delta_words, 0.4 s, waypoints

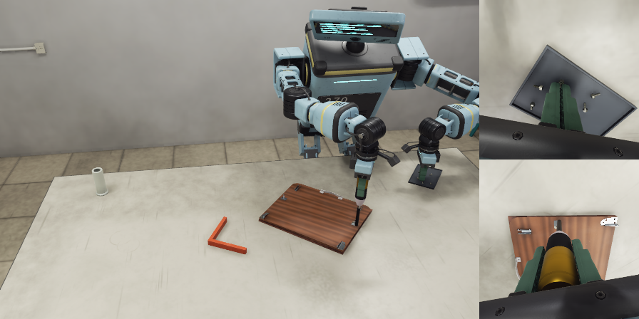R 363 828 1160, 0 100 0, -37 0 -93, 35. L 678 980 1443, 0 100 0, 19 0 98, 2. Base. Camera 995, -2 52 85, 100 3 0

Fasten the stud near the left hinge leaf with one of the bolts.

R up 6 away 1 tipaway 0 close 10 L right 0 close 1 B500500500
